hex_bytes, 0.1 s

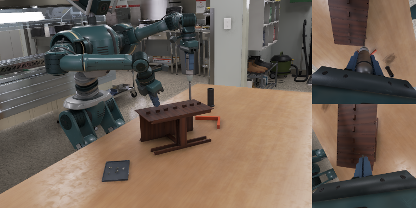R -19 374 1233, 23 89 40, 62 18 -76, 2. L 143 274 1465, 1 100 0, -27 0 96, 34. Base. Camera 595, -2 29 96, 100 5 0

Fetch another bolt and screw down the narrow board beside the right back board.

8F27D288B824882790FFF800800800800800800FFF800800800
